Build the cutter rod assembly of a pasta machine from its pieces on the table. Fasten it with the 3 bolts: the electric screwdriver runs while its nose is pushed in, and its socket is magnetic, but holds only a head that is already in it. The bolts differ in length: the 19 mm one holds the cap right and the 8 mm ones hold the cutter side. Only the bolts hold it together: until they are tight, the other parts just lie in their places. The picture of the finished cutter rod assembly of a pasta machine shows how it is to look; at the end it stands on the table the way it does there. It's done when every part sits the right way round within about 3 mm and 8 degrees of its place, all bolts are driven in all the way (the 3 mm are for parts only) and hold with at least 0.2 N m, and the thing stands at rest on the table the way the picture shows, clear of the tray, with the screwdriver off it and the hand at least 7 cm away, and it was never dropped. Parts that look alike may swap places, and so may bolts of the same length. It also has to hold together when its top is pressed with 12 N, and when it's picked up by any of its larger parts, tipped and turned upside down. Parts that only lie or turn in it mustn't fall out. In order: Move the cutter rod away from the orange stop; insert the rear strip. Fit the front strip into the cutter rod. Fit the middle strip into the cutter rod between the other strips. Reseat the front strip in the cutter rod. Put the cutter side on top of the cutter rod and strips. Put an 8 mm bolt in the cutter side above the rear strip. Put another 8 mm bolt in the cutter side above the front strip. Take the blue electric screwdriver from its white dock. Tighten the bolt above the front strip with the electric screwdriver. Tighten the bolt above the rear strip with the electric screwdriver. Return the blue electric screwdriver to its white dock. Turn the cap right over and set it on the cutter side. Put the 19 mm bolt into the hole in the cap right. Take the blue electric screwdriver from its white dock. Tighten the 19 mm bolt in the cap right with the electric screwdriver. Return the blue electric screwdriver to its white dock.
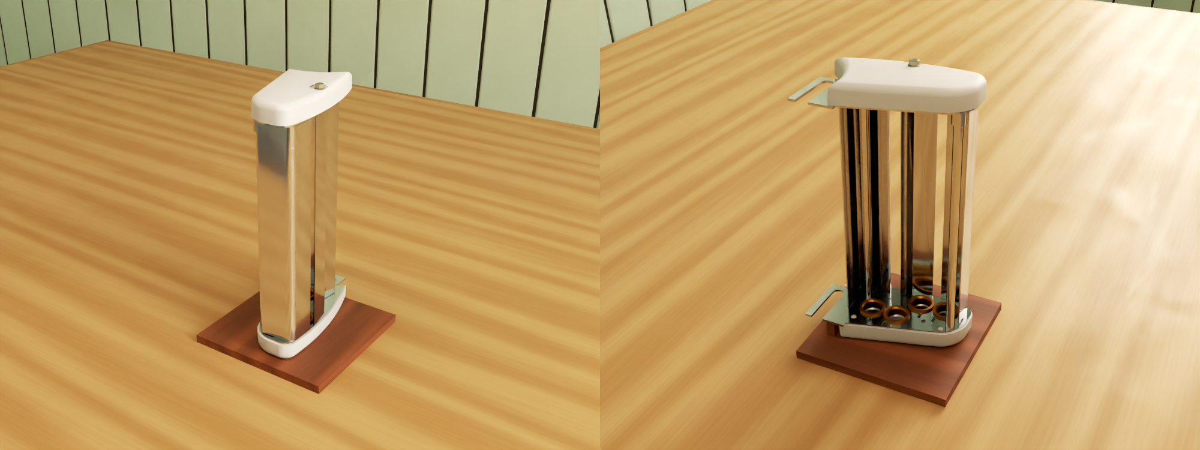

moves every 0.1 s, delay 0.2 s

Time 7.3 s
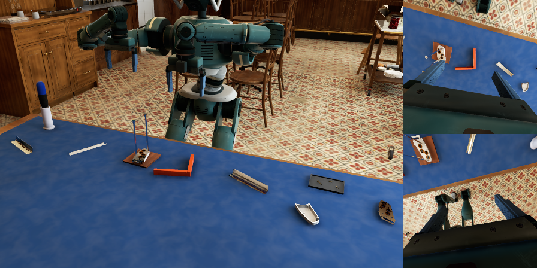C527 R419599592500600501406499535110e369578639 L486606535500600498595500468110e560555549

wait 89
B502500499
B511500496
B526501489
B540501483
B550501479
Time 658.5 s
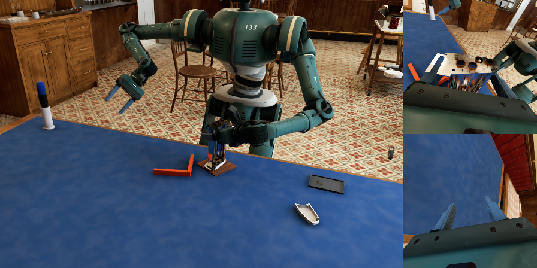C527 R411629562437560450436424490064e415573655 L511637526443535574579498561100e605618528

R470499512488528492500
R470499513487528493497
R471500513487528495500
R470500513486529495500
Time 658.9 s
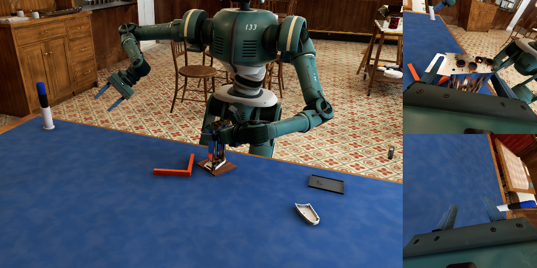C527 R398629567428562469431435532058e414574653 L511637526443535574579498561100e605618528

R470500513486528496500e498500493
R470499514486528497500
R469498513486528498500
R468500514485529499503
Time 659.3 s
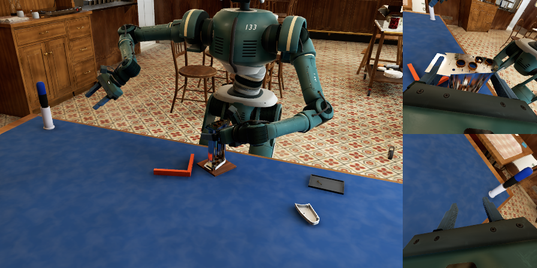C527 R385628572423562487449451570058e414575651 L511637526443535574579498561100e605618528

R467500514485529500500
R466500515485528501497
R464500515486527501500
R463503516486527502500
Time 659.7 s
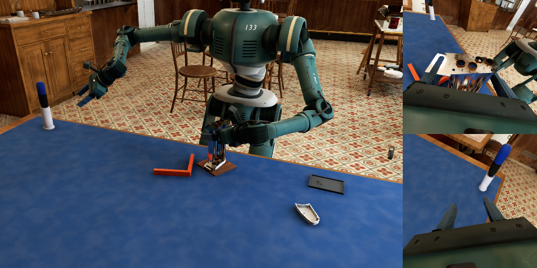C527 R370628577423563507484471594061e413577647 L511637526443535574579498561100e605618528

R464506515487526503500
R467511515489523503500
R472513514491518503500
R478514512493513503500
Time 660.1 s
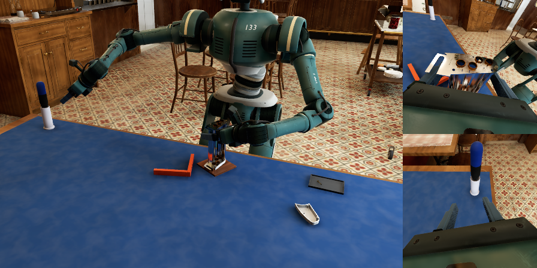C527 R352631584428564526528493596058e413581642 L511637526443535574579498561100e605618528

R485511508495509502503
R493506504
R498501501500501501497
R500500500
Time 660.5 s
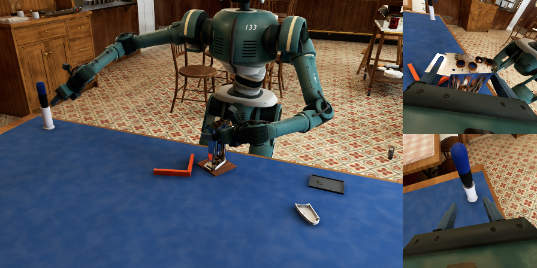C527 R345635588431565531542501591061e413583639 L511637526443535574579498561100e605618528

hold
hold
hold
hold
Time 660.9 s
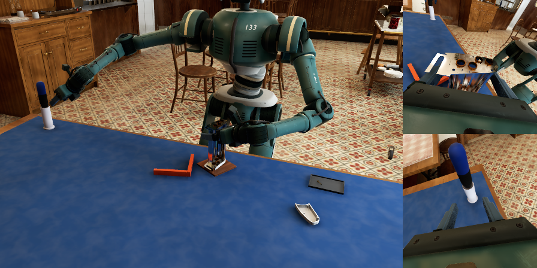C527 R345635588430564532542501591058e413583638 L511637526443535574579498561100e605618528

hold
R500500500500500500503
hold
hold
R500500500500500500497
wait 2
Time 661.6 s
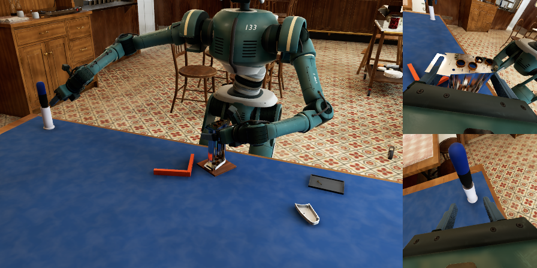C527 R345635588430564532542501591061e413583638 L511637526443535574579498561100e605618528

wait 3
R500500500500500500503
hold
R500500500500500500497
hold
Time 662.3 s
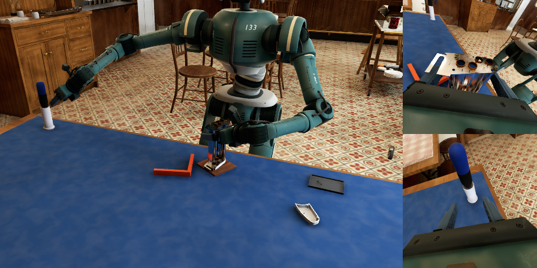C527 R345635588430564532542501591061e413583638 L511637526443535574579498561100e605618528

hold
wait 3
R500500500500500500503
hold
R500500500500500500497
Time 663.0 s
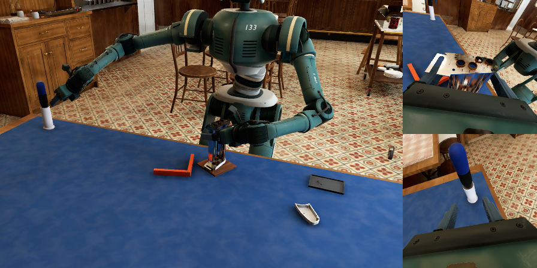C527 R345635588430564532542501591057e413583638 L511637526443535574579498561100e605618528

hold
hold
hold
hold
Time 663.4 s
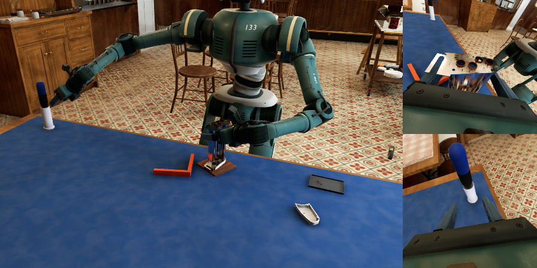C527 R345635588430564532542501591057e413583638 L511637526443535574579498561100e605618528

hold
R500500500500500500503
hold
R500500500500500500497
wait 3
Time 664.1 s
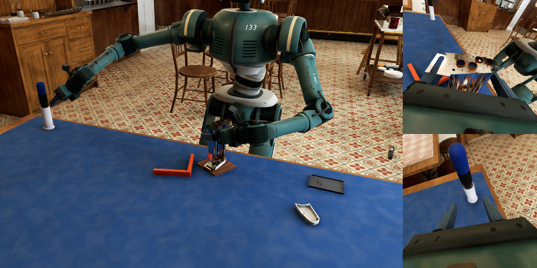C527 R345635588430564532542501591057e413583638 L511637526443535574579498561100e605618528

hold
hold
R500500500500500500503
hold
R500500500500500500497
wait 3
